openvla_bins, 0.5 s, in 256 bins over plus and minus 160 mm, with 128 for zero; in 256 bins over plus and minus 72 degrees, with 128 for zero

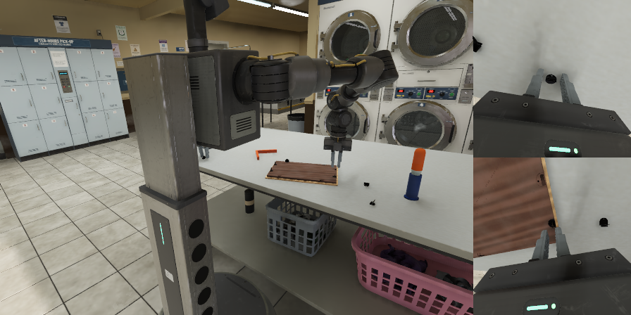R 443 31 1124, 5 94 33, 93 7 -35, 14. L -193 -12 1523, 12 90 42, 82 15 -56, 34. Base. Camera 492, -5 -94 -32

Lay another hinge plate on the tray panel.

128 128 128 128 128 128 33 128 128 128 128 128 128 0 128 128 128
